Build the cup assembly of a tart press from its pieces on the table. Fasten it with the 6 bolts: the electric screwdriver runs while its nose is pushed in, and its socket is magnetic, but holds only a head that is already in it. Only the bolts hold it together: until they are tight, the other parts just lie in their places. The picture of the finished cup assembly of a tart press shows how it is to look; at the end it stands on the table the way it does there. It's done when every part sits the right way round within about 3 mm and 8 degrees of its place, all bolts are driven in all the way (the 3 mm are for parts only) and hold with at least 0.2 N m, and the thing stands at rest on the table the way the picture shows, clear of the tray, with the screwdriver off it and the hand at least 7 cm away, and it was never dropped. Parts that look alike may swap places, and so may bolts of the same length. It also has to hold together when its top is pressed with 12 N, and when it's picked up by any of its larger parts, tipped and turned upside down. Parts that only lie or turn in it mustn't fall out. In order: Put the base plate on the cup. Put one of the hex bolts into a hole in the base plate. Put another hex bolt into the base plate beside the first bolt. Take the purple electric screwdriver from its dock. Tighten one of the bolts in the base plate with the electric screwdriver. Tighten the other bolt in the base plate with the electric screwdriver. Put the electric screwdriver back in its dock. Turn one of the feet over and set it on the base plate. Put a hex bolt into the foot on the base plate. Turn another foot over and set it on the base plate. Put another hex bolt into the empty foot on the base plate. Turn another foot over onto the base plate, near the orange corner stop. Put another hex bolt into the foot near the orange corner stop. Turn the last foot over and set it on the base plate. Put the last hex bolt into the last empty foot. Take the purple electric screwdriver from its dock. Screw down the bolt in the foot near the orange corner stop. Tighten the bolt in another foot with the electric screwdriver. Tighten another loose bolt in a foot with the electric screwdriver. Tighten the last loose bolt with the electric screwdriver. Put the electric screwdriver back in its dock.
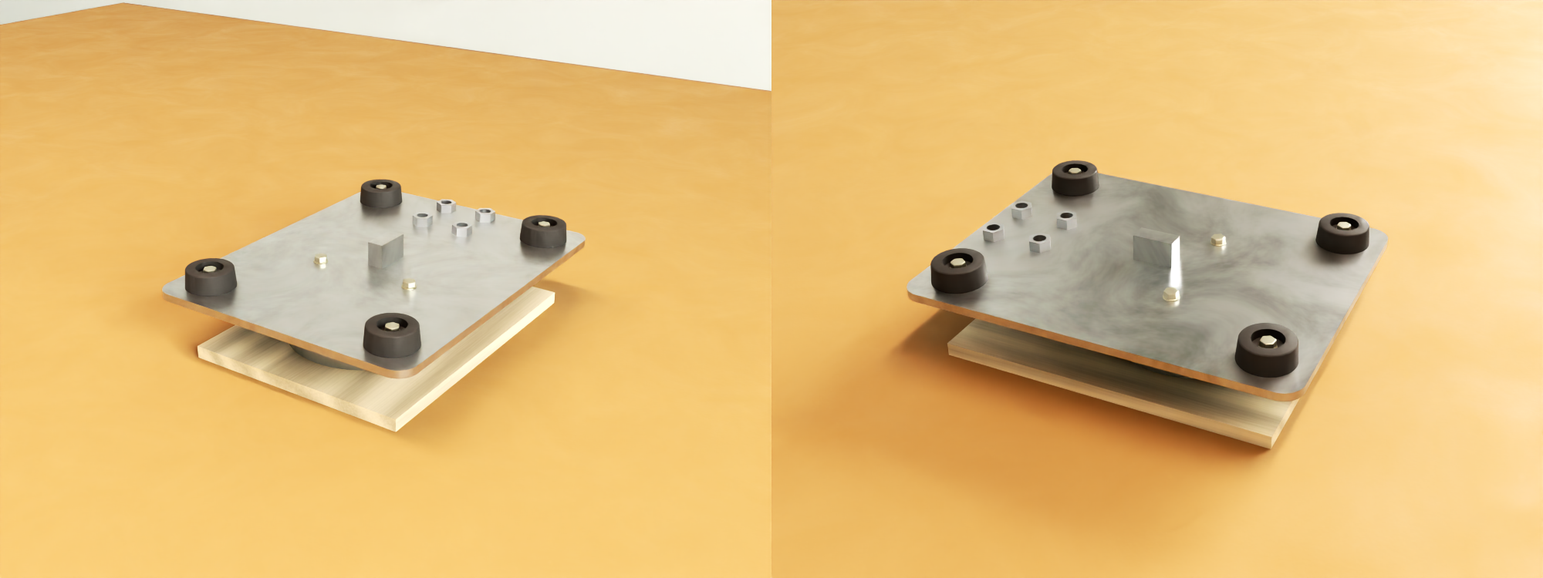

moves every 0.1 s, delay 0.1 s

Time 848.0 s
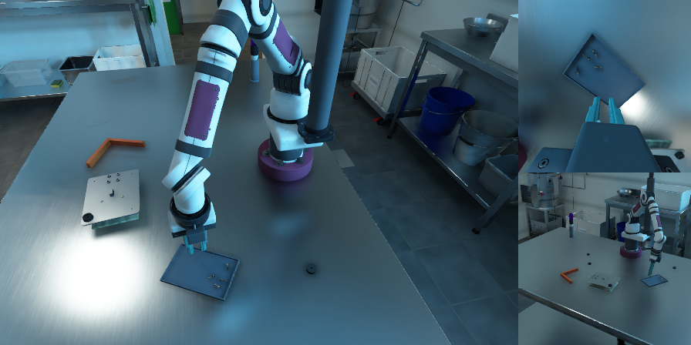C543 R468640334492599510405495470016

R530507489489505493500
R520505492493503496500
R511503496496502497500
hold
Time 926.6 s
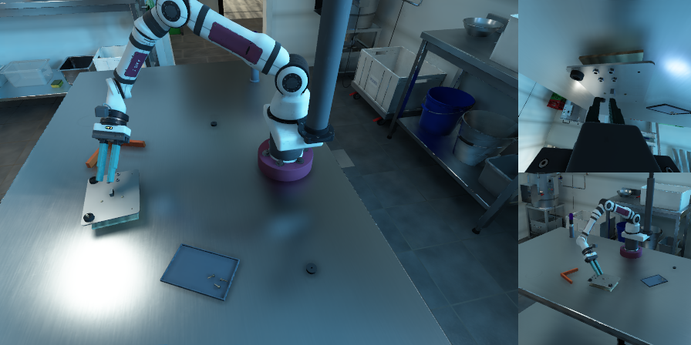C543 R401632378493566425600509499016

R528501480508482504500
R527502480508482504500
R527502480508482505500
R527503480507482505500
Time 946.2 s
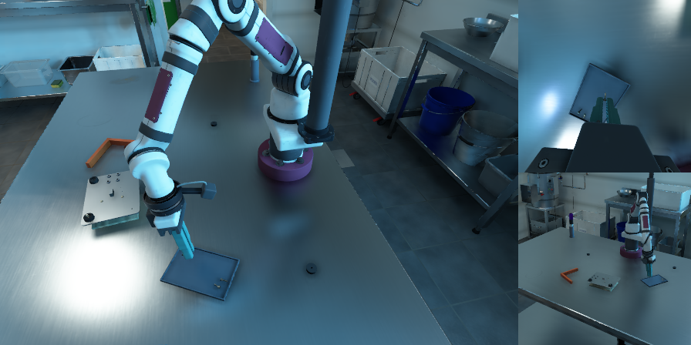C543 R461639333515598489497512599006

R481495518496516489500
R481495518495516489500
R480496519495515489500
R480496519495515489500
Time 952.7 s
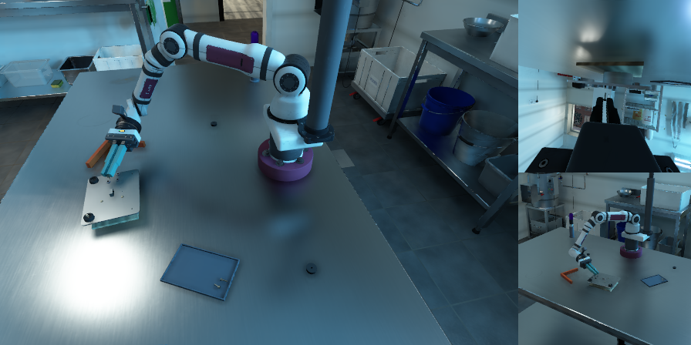C543 R398631385491525404600498490006

R489500502
R484501502500500501500
R480500502
R480500503
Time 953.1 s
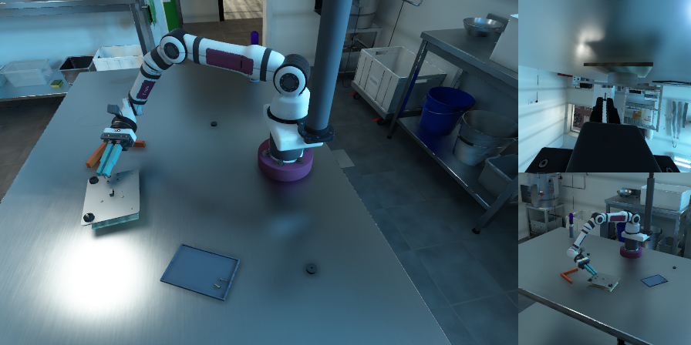C543 R394631386492525403600498491006

R482501502
R486502502
R492501501
R496501501500501501500
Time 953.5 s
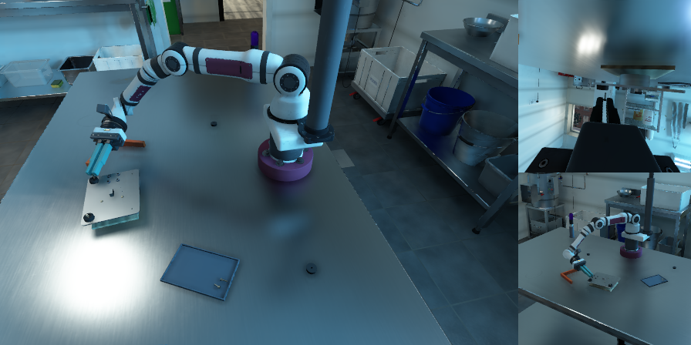C543 R387632386492525404600499492006

hold
hold
hold
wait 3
R500502499
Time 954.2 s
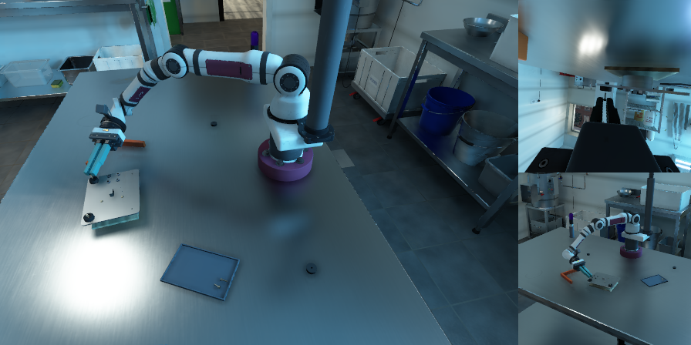C543 R386632387491525404600500491006

R500503499
R500503499
R500502500
R500502500
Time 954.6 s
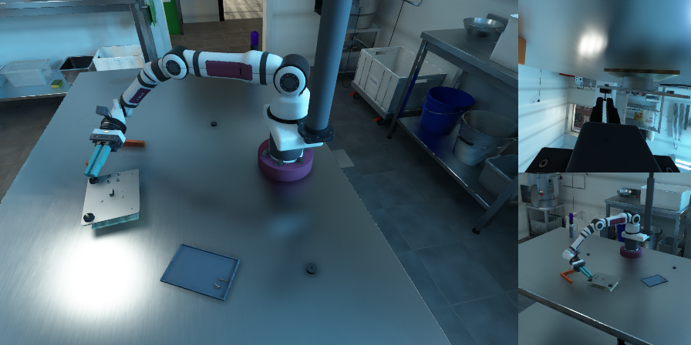C543 R386633386491525404600499491006

R500502500
R500502500
R500502500
R500502500
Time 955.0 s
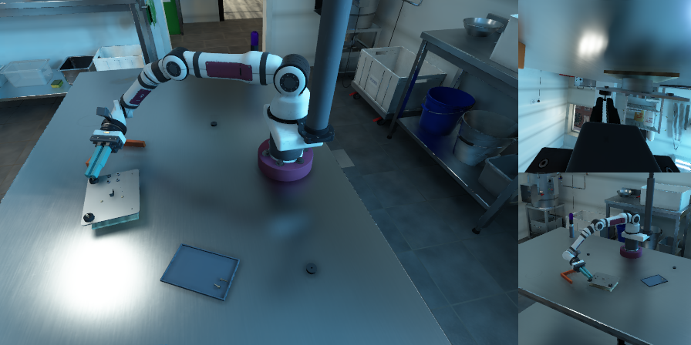C543 R386634386491525404600499491006

hold
R500503500
hold
R500500500500500500500
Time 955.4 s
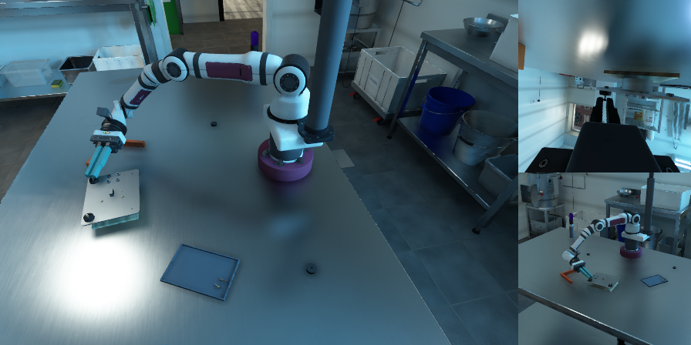C543 R386634386491524403600499491006

hold
hold
hold
hold
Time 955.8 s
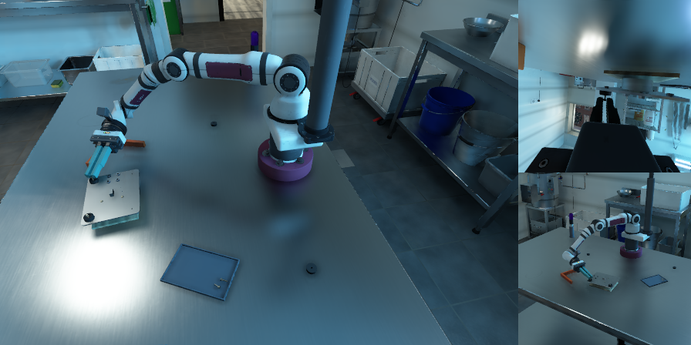C543 R386634386491524403600499491006

hold
hold
hold
hold
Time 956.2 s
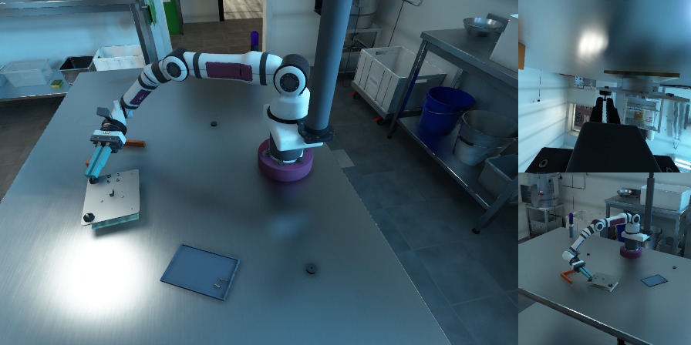C543 R386634386491524403600499491006

R500500500501500500500
R500499500
hold
R499499500
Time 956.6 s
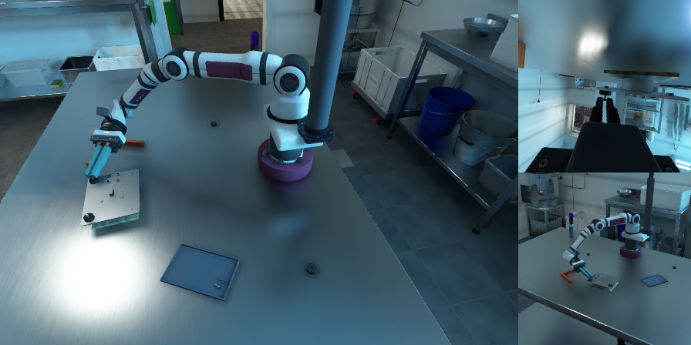C543 R386634386491525404600500491006

R499500500
R499501500
R500502500
R500502500
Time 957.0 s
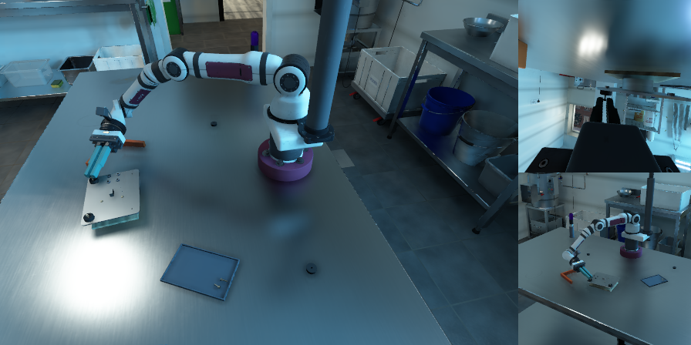C543 R386634386491525404600500491006

hold
hold
hold
hold
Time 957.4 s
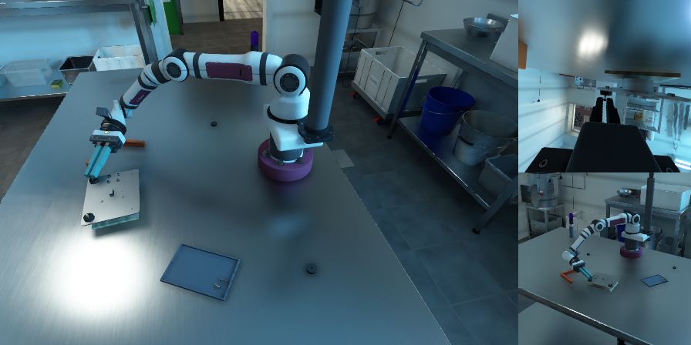C543 R386634386491525403600500491006

hold
hold
hold
hold
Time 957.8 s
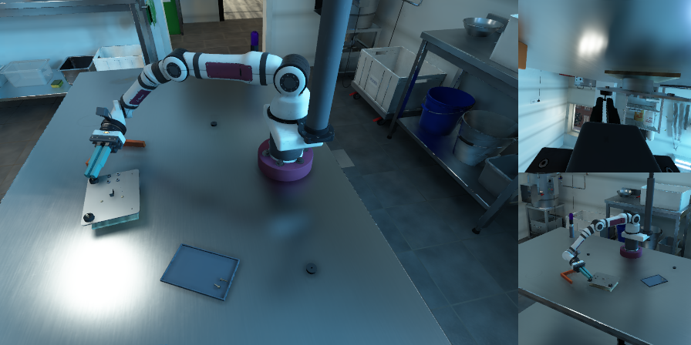C543 R386634386491525403600500491006

R501501500
R501499500
hold
hold
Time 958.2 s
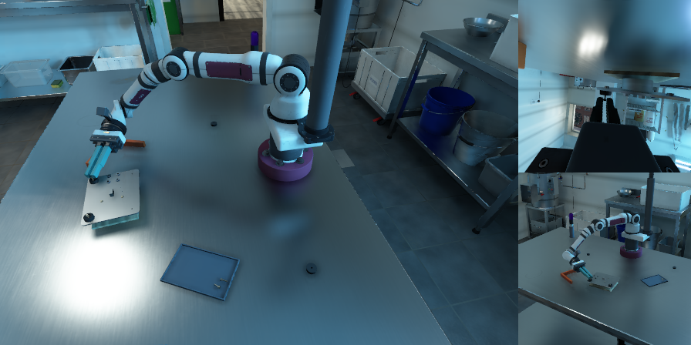C543 R386634386491525404600500491006

R500501500
hold
R500501499
R500501499
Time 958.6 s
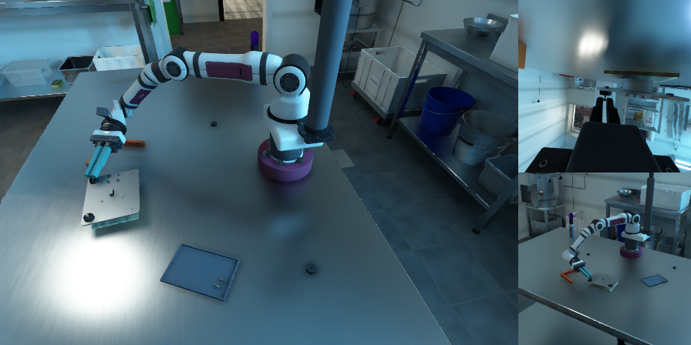C543 R386634386491525404600500491006

hold
R500502500
hold
hold
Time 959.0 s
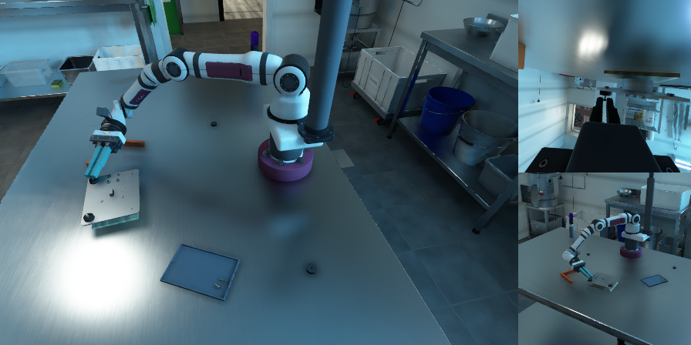C543 R386634386491525403600499491006

hold
hold
hold
hold
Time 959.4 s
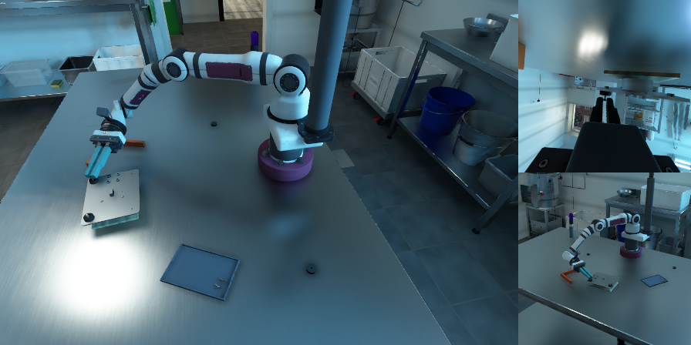C543 R386634386491525403600499491006

R500500500
R500499500
hold
hold
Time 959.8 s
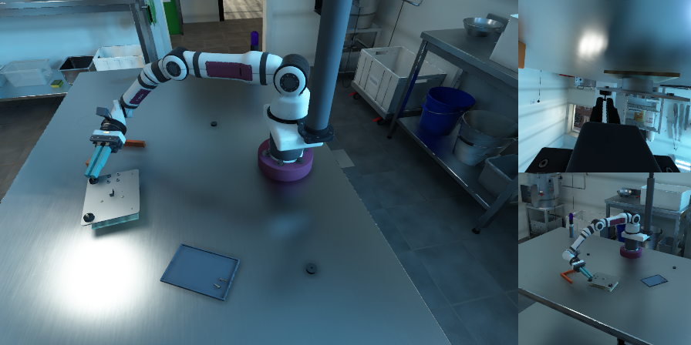C543 R386634386491525404600499491006

R500501501
hold
R500501500
R500501500
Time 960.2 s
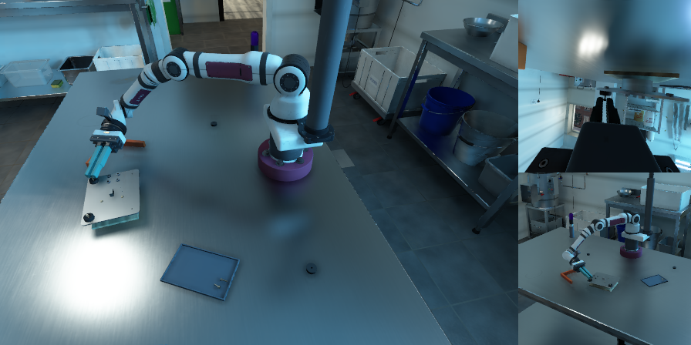C543 R386634386491525404600500491006

hold
hold
hold
hold
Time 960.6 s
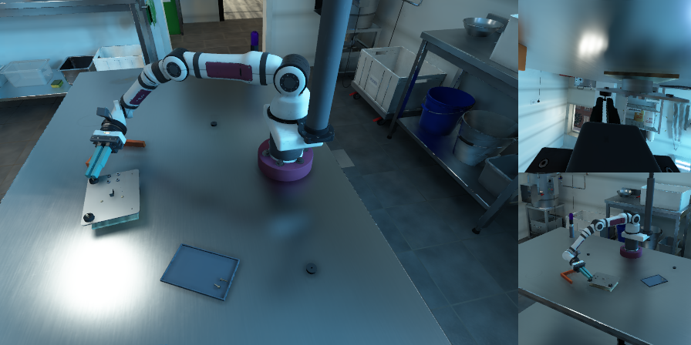C543 R386634386491525404600500491006

hold
hold
hold
hold
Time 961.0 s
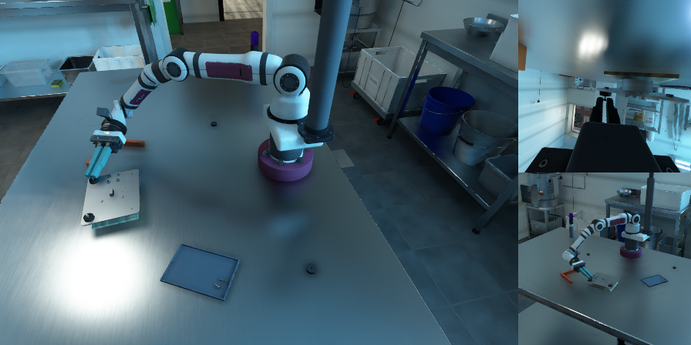C543 R386634386491525404600500491006

hold
hold
R501501500
hold
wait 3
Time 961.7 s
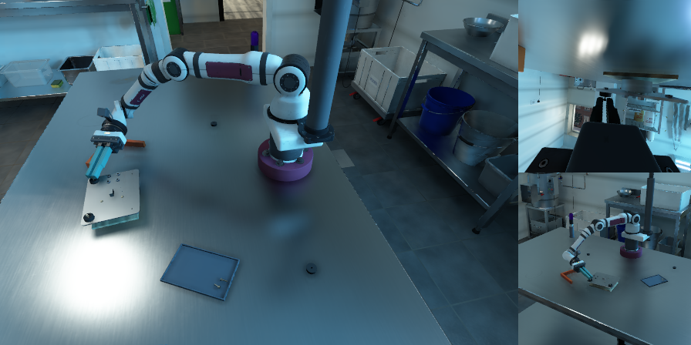C543 R386634386491525404600499491006

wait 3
R500501500
hold
R500501500
hold
